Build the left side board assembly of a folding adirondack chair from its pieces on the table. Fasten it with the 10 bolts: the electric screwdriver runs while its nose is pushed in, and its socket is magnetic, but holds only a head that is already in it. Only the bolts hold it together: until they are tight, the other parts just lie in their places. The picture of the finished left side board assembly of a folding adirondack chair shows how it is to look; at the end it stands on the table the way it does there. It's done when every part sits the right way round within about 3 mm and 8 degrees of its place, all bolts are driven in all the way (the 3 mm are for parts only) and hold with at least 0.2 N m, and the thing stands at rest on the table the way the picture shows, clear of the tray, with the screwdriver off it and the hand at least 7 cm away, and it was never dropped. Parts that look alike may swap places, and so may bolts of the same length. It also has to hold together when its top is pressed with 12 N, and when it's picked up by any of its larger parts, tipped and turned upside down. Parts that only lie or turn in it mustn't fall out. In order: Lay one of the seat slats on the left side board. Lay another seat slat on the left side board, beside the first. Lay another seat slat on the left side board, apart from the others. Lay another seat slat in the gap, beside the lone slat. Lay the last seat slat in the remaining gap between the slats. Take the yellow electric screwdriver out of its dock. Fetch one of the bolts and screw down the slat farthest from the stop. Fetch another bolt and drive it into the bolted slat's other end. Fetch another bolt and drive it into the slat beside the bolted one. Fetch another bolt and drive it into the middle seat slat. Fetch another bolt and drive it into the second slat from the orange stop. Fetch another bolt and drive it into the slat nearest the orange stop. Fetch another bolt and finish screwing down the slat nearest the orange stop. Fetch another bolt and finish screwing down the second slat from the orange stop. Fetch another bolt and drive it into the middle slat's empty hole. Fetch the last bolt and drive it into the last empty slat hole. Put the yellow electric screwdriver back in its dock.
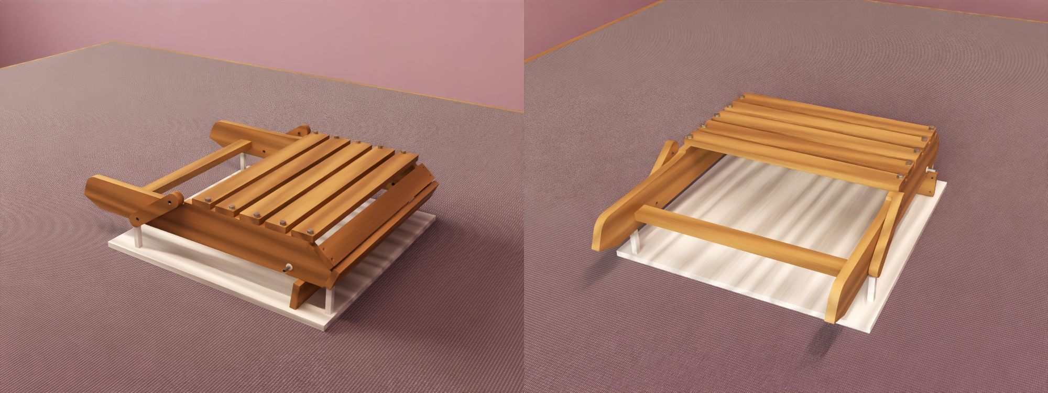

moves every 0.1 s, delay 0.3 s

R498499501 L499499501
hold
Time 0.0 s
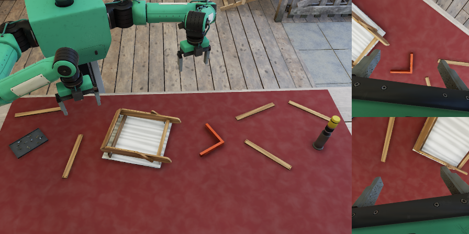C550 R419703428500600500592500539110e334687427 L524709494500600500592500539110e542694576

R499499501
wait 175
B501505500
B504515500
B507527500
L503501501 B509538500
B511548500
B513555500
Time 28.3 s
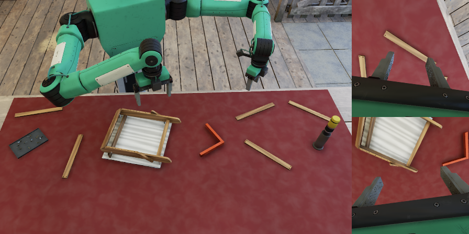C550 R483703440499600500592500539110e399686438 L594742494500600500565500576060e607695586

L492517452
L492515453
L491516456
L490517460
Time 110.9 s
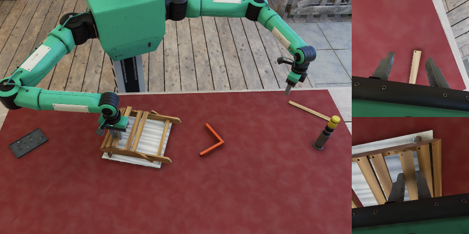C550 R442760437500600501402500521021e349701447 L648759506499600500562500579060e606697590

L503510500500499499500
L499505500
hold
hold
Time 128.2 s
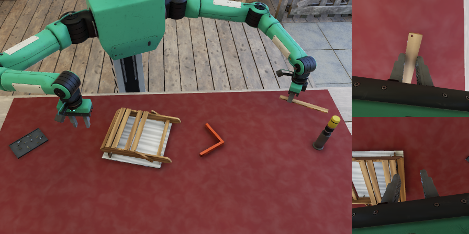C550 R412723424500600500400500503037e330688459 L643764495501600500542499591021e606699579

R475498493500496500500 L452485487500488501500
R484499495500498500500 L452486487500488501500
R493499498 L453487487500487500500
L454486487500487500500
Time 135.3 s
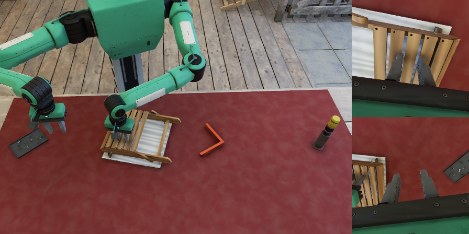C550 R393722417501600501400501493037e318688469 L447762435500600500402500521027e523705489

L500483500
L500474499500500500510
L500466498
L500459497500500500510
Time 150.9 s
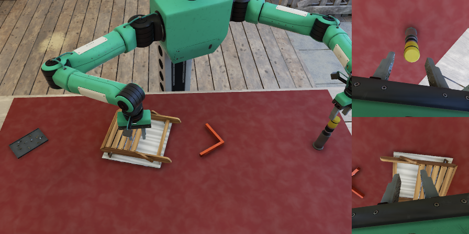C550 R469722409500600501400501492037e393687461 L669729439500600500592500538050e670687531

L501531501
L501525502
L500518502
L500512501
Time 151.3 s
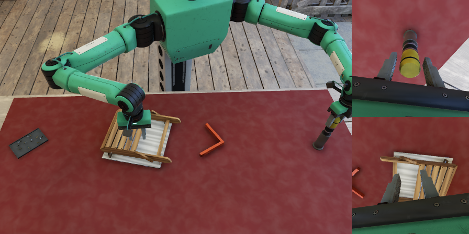C550 R469722409500600501400501492037e393687461 L670743439500600501592500538050e670692532

L500506501
L499502501
hold
L500499501
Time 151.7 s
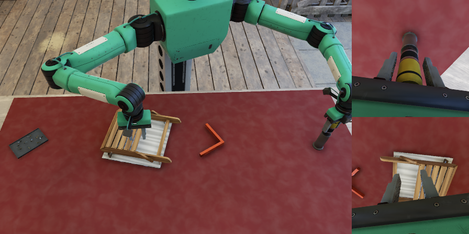C550 R469722409500600501400501492037e393687461 L670750439500600500592500538050e670696532

L500499501500500500460
L500499501500500500460
L500499501500500500460
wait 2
L501499502500500500466
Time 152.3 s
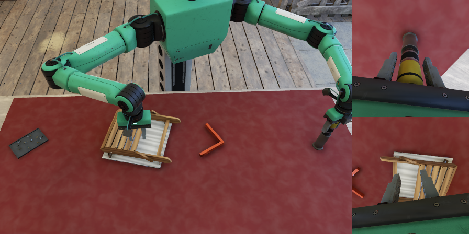C550 R469722409500600501400501492037e393687461 L670751439500600501592500538050e670696532

hold
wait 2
L501499502500500499500
hold
hold
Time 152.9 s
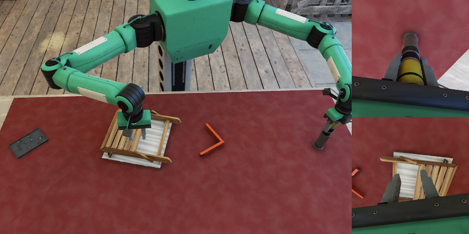C550 R469722409500600501400501492037e393687461 L669751439499600500592500538034e670696532

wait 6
L501496502
L501492502
L501484501
L500476501
L499468500
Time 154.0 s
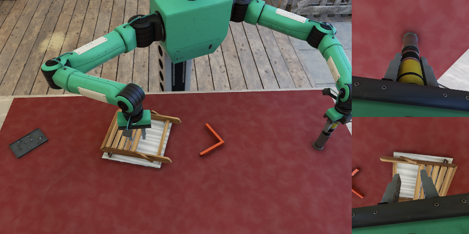C550 R469722409500600501400501492037e393687461 L669750439500600500592500538034e670696532

L499462500
L500458500
L501457500
L500461500
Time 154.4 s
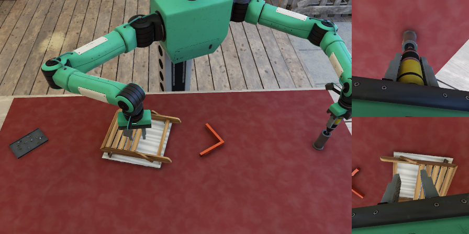C550 R469722409500600501400500492037e393687461 L670741439500600500592499538034e670692532

L499467501
L499476501
L500484501
L501491502
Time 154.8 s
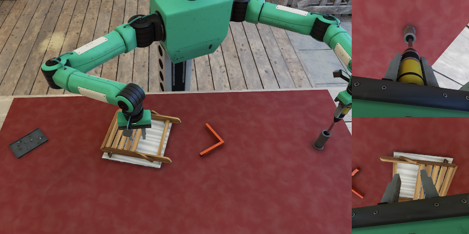C550 R469722409500600501400500492037e393687461 L670722438500600500592500538034e669684530

L500496502
hold
L500499501
hold
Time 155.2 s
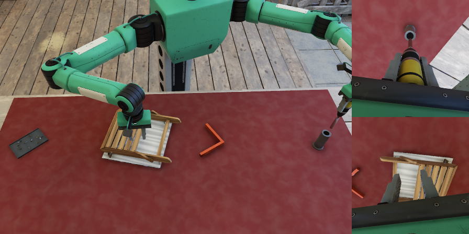C550 R469722409500600501400501492037e393687461 L670717438500600501592500538034e669682530

hold
B498497500
B495491500
B492484500
B488477500
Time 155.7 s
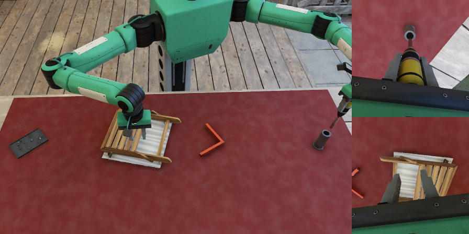C550 R469722409500600501400500492037e393687461 L670717438500600501592500538034e669682530

B484470500
B481464501
B479459501
B476454500
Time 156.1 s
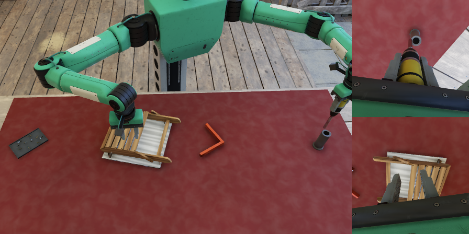C550 R460722410500600501400500492037e386687462 L661717439500600500592500538034e661682530

B473450500
B471446500
B470442500
B469440501
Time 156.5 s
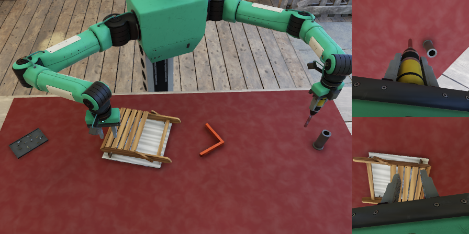C550 R439722411500600501400500492037e366687463 L640717441500600501592500538034e641682532

B468439501
B467438500
B467438500
B468439500
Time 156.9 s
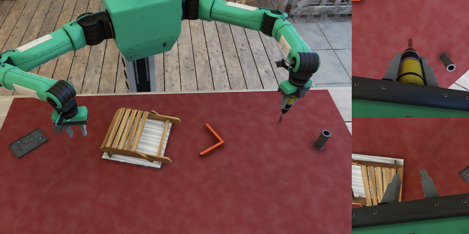C550 R410722413500600501400501492037e338687465 L611717444500600500592500539034e613682534

B469441500
B471443501
B472446501
B474450500
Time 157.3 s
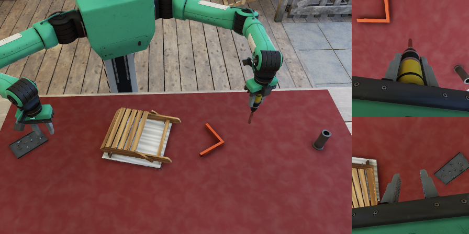C550 R379722416501600501400501492037e307687467 L580717446500600500592499539034e582682537

B476455500
B479461500
B482466500
B485472500
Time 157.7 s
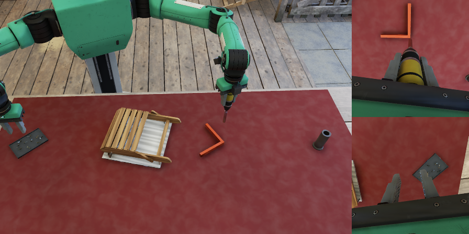C550 R353722417501600501400501492037e280687469 L554717448500600501592499539034e555682539

B489478501
B493485500
B496492500
hold
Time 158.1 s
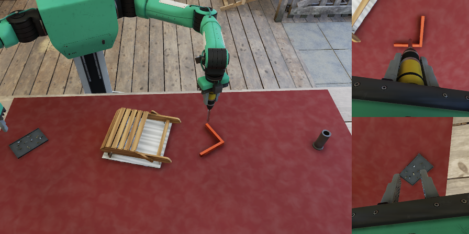C550 R337722419501600501400501492037e263687470 L538717449500600501592499539034e538682540

hold
hold
hold
hold
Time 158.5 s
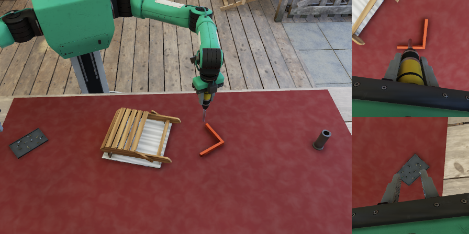C550 R334722419500600501400501492037e258687470 L535717449500600501592499539034e533682541

hold
hold
hold
hold
